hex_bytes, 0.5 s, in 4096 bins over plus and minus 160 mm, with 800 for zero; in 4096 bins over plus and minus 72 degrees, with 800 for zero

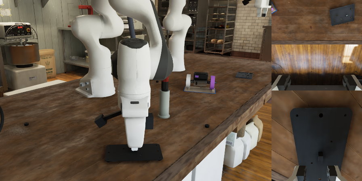R -5 350 618, 0 100 -1, -3 1 100, 32. L 681 10 1372, 0 100 0, 65 0 76, 80. Camera 396, 0 30 95, 100 0 0

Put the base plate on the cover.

8158568AB8008017F29AA800800800800800800000
